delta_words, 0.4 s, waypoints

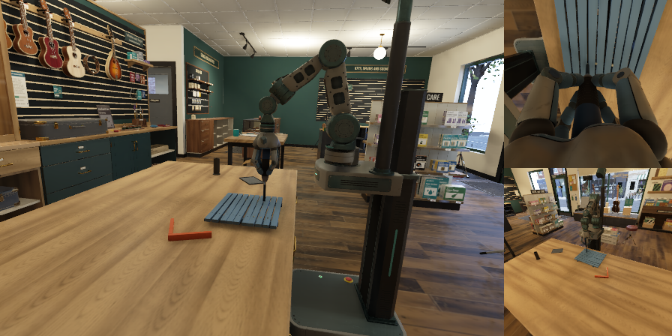R 63 240 1070, 0 100 -1, -57 0 82, 25, tips 0 -23 155, 22 0 156, 0 21 155, -22 0 156. Base. Camera 398, 1 21 98, 100 -4 0

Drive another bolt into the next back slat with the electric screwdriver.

R down 5 tipaway 1 close 15t501513494i472500483m503475485r527500484 B500500500
